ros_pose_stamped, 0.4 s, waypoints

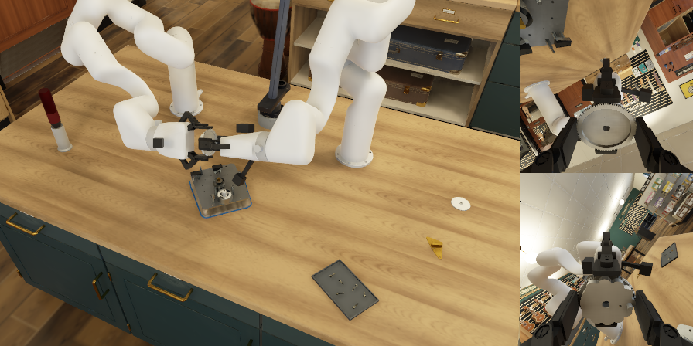R 440 -8 977, 1 97 26, 50 22 -84, 72. L 440 21 985, 0 -97 -25, 87 -13 48, 72. Camera 1240 533 1739, -67 -31 -68, -43 90 0
right_pose: {position: {x: 0.4399, y: -0.0076, z: 0.9775}, orientation: {x: -0.590, y: -0.154, z: -0.209, w: 0.765}}
right_gripper: {position: 0.0723}
left_pose: {position: {x: 0.4400, y: 0.0206, z: 0.9849}, orientation: {x: 0.684, y: 0.398, z: -0.308, w: 0.527}}
left_gripper: {position: 0.0720}

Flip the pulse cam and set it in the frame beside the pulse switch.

right_gripper: {position: 0.0845}
left_pose: {position: {x: 0.4403, y: 0.0205, z: 0.9850}, orientation: {x: 0.684, y: 0.399, z: -0.308, w: 0.528}}
left_gripper: {position: 0.0630}
